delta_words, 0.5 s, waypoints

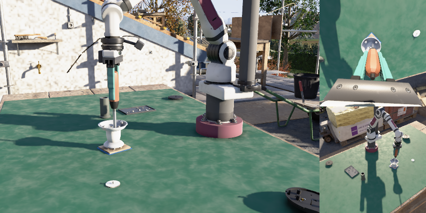R -142 213 1011, -2 100 1, -18 1 -98, 29. Camera 391, 0 24 97, 100 1 0

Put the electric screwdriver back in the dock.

R left 2 up 2 away 9 tipnear 5 tipright 1 close 29
